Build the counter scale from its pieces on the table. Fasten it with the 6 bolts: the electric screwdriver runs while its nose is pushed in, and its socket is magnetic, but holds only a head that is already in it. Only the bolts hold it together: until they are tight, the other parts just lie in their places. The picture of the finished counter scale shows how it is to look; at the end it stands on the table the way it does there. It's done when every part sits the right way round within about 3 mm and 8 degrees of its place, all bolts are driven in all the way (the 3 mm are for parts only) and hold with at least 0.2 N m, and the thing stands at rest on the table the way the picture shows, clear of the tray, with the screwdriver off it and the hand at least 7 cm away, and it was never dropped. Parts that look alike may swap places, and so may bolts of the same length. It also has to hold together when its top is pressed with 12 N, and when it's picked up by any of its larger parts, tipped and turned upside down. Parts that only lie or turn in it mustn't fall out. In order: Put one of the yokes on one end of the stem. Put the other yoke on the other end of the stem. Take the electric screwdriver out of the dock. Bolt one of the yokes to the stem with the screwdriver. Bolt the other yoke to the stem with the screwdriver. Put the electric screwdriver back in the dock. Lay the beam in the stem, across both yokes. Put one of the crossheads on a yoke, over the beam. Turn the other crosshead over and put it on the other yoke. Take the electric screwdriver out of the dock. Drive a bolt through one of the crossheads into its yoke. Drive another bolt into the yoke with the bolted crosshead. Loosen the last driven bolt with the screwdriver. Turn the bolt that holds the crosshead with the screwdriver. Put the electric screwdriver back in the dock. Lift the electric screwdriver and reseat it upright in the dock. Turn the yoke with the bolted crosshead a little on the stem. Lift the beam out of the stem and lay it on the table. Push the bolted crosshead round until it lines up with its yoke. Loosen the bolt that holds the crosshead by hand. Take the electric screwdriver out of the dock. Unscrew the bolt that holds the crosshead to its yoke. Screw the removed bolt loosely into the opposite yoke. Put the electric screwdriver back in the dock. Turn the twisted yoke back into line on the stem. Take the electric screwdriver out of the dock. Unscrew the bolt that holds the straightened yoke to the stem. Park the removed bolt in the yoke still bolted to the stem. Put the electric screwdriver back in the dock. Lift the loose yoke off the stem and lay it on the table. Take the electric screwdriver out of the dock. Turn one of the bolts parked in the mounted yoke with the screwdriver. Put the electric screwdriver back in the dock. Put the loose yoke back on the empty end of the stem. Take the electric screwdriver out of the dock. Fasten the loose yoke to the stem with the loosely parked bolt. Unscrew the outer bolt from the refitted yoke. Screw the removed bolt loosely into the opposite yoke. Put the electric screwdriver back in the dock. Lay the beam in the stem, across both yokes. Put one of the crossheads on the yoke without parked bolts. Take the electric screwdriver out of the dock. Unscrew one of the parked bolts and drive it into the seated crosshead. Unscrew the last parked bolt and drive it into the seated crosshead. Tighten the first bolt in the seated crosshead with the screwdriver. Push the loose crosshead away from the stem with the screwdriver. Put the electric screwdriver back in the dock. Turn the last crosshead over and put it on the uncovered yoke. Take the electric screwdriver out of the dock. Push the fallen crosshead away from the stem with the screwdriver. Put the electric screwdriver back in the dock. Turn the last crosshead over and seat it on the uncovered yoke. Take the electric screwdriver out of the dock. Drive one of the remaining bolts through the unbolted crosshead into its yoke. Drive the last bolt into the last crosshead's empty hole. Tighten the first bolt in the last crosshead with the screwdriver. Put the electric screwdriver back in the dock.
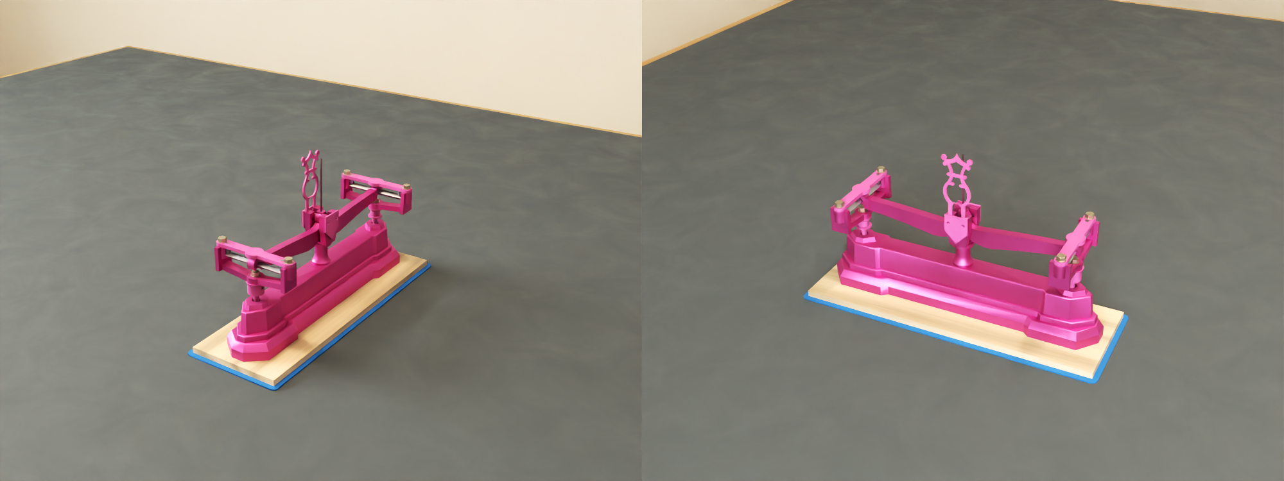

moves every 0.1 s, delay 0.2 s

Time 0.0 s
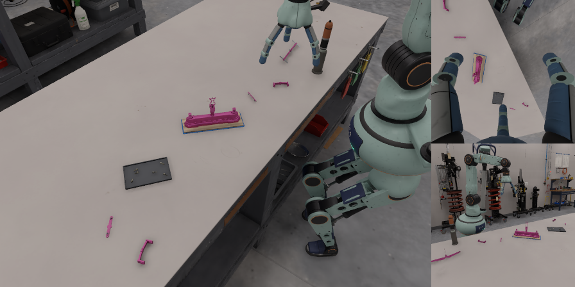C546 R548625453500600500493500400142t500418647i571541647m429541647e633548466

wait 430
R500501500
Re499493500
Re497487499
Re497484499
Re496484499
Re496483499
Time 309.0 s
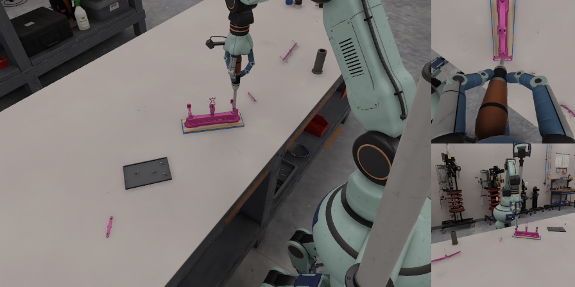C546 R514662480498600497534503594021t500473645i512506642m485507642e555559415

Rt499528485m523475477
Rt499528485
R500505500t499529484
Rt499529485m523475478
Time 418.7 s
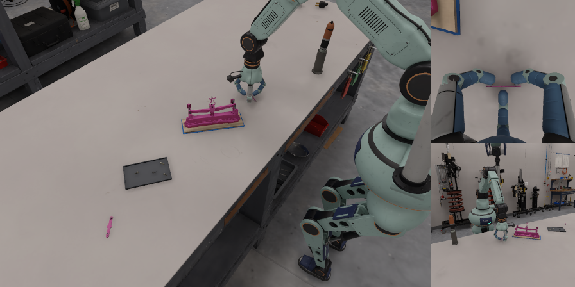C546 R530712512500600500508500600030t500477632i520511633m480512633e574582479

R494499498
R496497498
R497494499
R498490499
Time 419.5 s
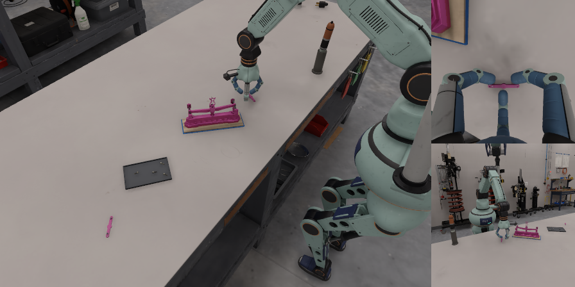C546 R527707510500600500508500600030t500477632i520511633m480512633e574579476

hold
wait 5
R500499501i498500499m501500500
R502498502500497500500t500503499i495498497m504498498
R504496503500494500500t500506497i491495495m508495495
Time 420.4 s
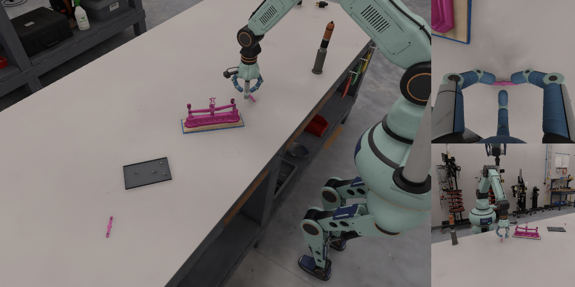C546 R527706510500600500508500600030t500477632i520511633m480512633e574578476

R507493506500489500500t500510494i487492491m513492491
R510490508500484500500t500509495i489493493m512493493
R512489510500481500500t500506498i493496497m507496497
R513490511500479500500t500494506i509505508m492505508
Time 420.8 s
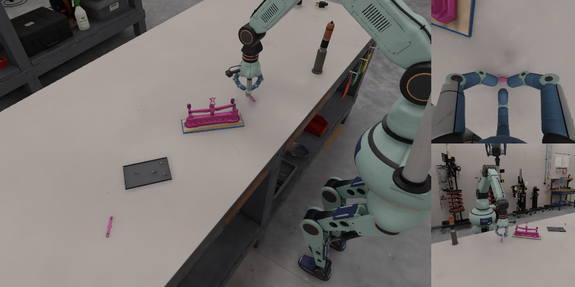C546 R529703512500600500495500600009t500485628i509505626m490506626e577576477

R512492511500480500500m491506507
R510494509500484500500t500494504
R508497506500489500500
R505498503500493499500i501501500
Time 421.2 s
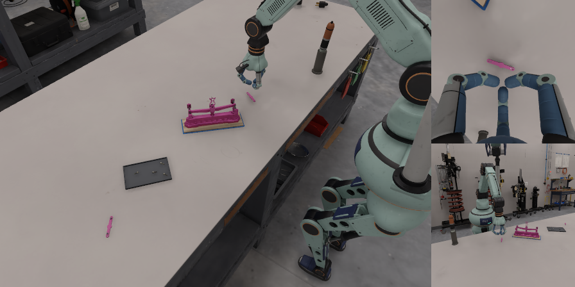C546 R534699517500600500466500594018t500482632i515508632m486508632e581573478

R502499502
R500500501500499500500
hold
hold
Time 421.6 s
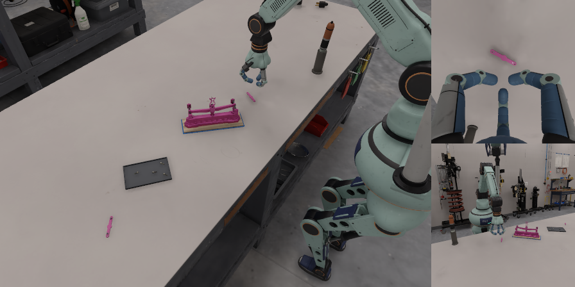C546 R536698518500600500457500591022t500481633i516509632m484509632e581573479

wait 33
R500502498
R500505494
R499510489
R498514486
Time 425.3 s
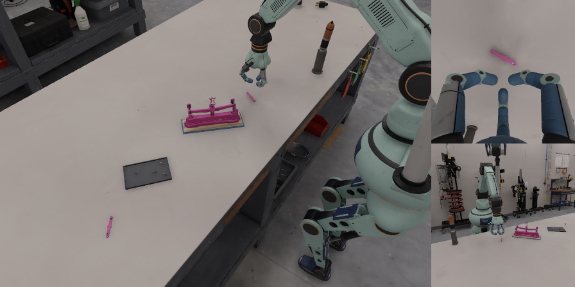C546 R536699518500600500457500590022t500481633i516509632m484509632e581573478

R498517483
R498518483
R498516485
R499513488
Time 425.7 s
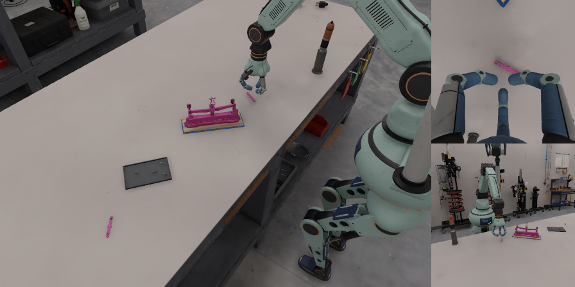C546 R536705512500600500457500591022t500481633i516509632m484509632e579575477

R500510494
R500508498
R499506499
R499505500
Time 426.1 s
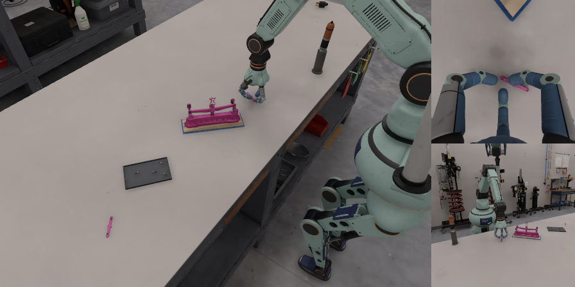C546 R535711507500600500457500590022t500481633i516509632m484509632e576578477

R500505500
R501504501
hold
hold
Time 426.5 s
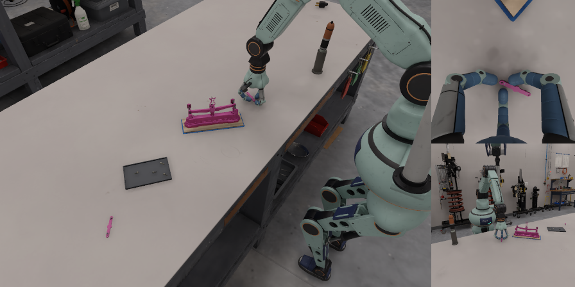C546 R535713507500600500457500590022t500481633i516509632m484509632e575579478

R500500500
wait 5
Rt500501500
Rt500503499i497498499m503498499
Ri497498498
Rt500502499
Rt500502499i498499499
Rm501499500
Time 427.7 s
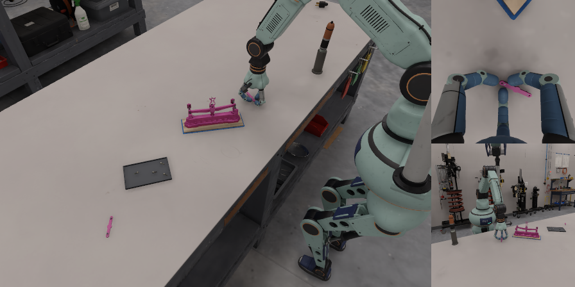C546 R535714507500600500457500590016t500484632i514508631m486508631e575579478

hold
Rt500501500i499500500m501499499
Ri499499500m501499499
Rt500501500i499499500
Rt500501500i499499500m501500500
Ri499500500m501500500
Rt500501500i499500500
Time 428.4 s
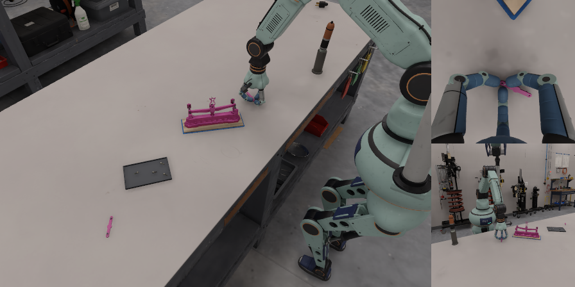C546 R535714507500600500457500590012t500486631i512506631m488507631e575579478

hold
Rm501499500
Rt500501500i499499500
hold
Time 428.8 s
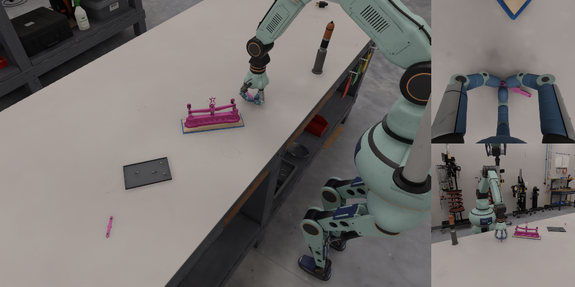C546 R535714507500600500457500590009t500487631i511506631m489506630e575579478

Rm501500500
Rt500501500i499500500
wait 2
Ri499499500m501499500
Rt500501500
hold
Ri498499500m502500500
hold
Ri498499499m502499499
Rt500501500
Rt500502499i497499498m503499498
R500499500
R500498500
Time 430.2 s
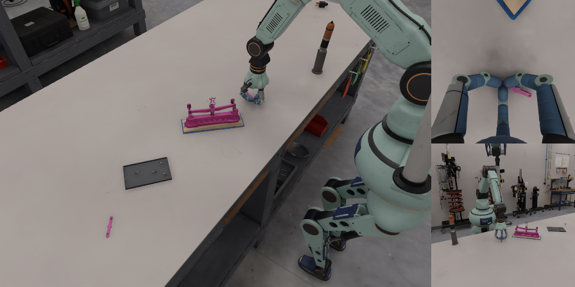C546 R535713507500600500457500590007t500488632i510505631m490505631e575579478

R500497500
R500495500
R500492500
R501490500t500501500
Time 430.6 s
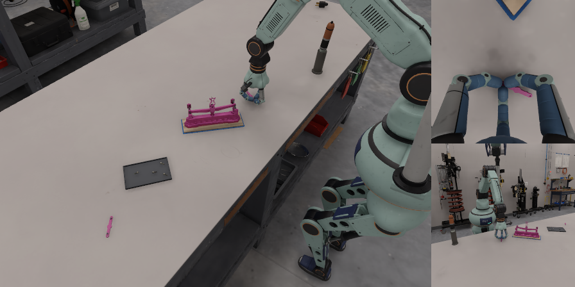C546 R535712507500600500457500590006t500489631i510505631m490506631e575578477

R500489500
R500491500
R500496500i497499498
R500499500
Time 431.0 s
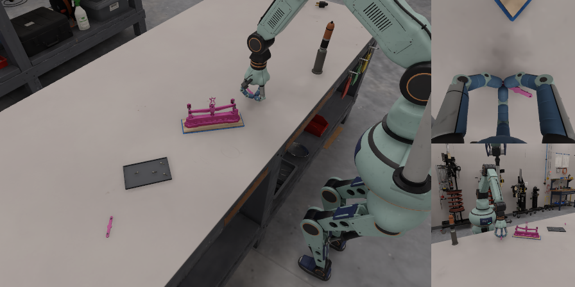C546 R535708507500600500457500590006t500489631i510505631m490506631e577575476

hold
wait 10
Ri496500498
Rm504499498
hold
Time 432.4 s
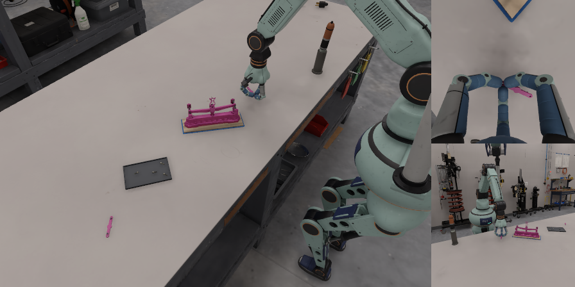C546 R535707507500600500457500590006t500489631i510505631m490506631e577575476

hold
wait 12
R500498498
R499496494500502500500
R497491488499503500500
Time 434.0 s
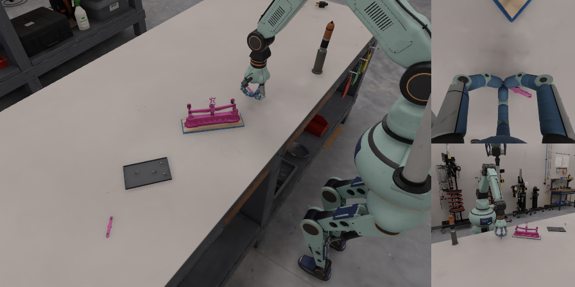C546 R535707507500600500457500590006t500490631i509506631m490506631e577575476

R495486481498505500500
R494482474498507500500
R493479467497508500500t500500501
R493480464497508499500m504499497
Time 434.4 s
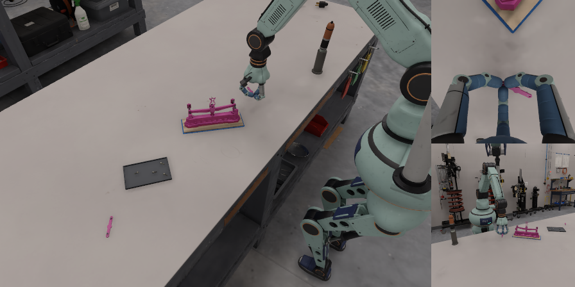C546 R534704502500600498462502592006t500490631i509506631m490506631e578572473

R492481462496509499500
R492484465496508499500
R494487468496507498500t500500499
R495491475497506499500
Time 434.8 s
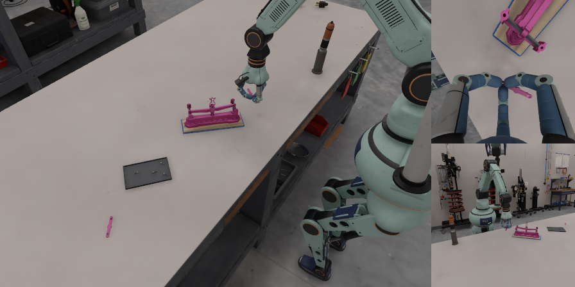C546 R531695486500600494474505596006t500489632i509506631m490506631e580565464

R496495483498504499500
R498497490
R499499496499501500500
hold
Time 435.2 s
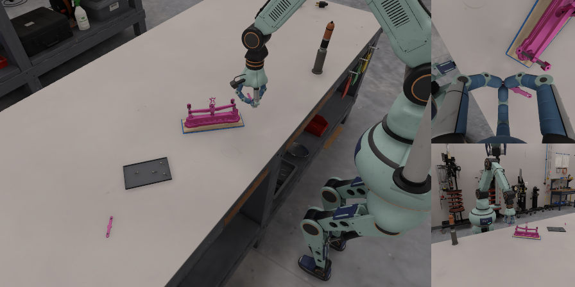C546 R529690474502600491483510598006t500489631i509506631m490506631e580562459

Rt500500501
hold
hold
hold
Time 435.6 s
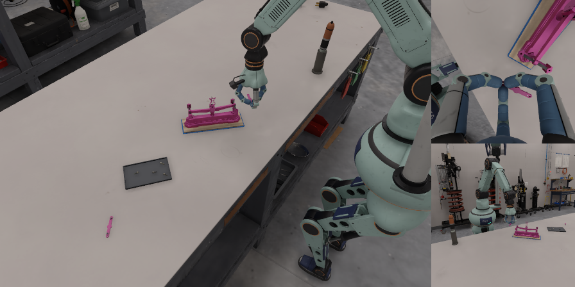C546 R529690474501599490484510598006t500489631i509506631m490506631e580562459

hold
hold
hold
Rt500501499
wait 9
Rm505499497
hold
hold
hold
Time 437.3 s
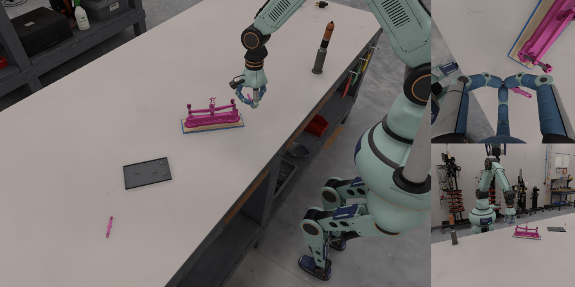C546 R529690474501599490483510598006t500489631i509506631m490506631e580562459

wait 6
Rt500500501
hold
hold
hold
Rt500500499
hold
hold
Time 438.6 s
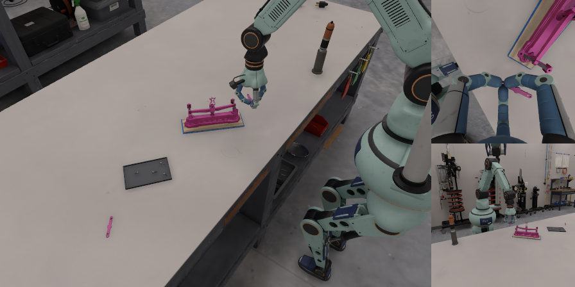C546 R529690474501599490483510598006t500489632i509506631m490506631e580562459

hold
Rt500502499i497498499m503498499
hold
Ri497499498
Rm503499498
